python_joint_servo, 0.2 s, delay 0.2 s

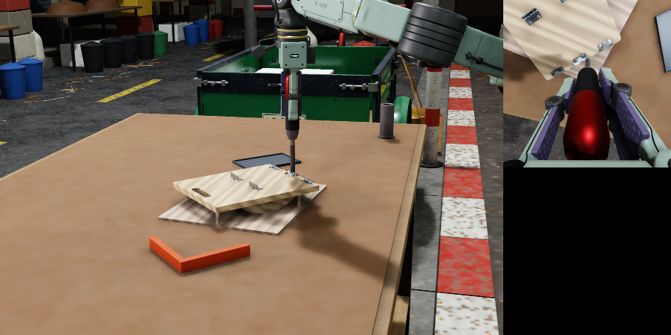R joints -62 105 78 101 73 98 -60, 708 77 184, 1 -1 -100, 31 -95 1, 29. Torso joints 608. Base. Camera 386 1511 483, 27 -92 -28, -96 -27 -2
arm.servo_j([-1.081, 1.826, 1.358, 1.759, 1.274, 1.714, -1.039])
arm.gripper.move(0.029)
torso.move(0.608)
base.move(0.000, 0.000, 0.000)

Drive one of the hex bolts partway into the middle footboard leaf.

arm.servo_j([-1.083, 1.830, 1.358, 1.765, 1.282, 1.712, -1.043])
arm.gripper.move(0.015)
